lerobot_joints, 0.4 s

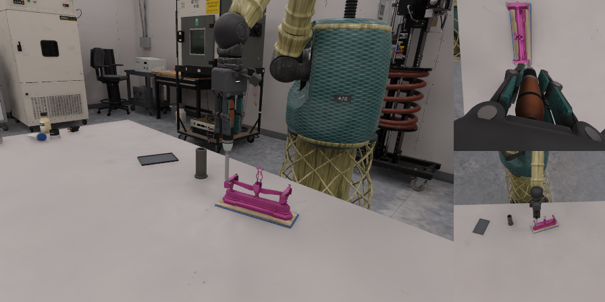R joints 150 -10 -21 118 -151 40 86, 633 -332 243, 0 0 -100, 84 -54 0, 28. Torso joints 606. Camera 1378 -160 429, -92 -22 -32, -24 97 3
{"j1.pos": 150.1, "j2.pos": -9.7, "j3.pos": -20.6, "j4.pos": 117.8, "j5.pos": -150.9, "j6.pos": 39.9, "j7.pos": 85.8, "grip.pos": 25, "t1.pos": 605.5}

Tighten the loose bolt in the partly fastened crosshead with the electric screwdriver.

{"j1.pos": 150.0, "j2.pos": -9.8, "j3.pos": -20.6, "j4.pos": 117.8, "j5.pos": -150.9, "j6.pos": 39.9, "j7.pos": 85.8, "grip.pos": 0, "t1.pos": 605.6}
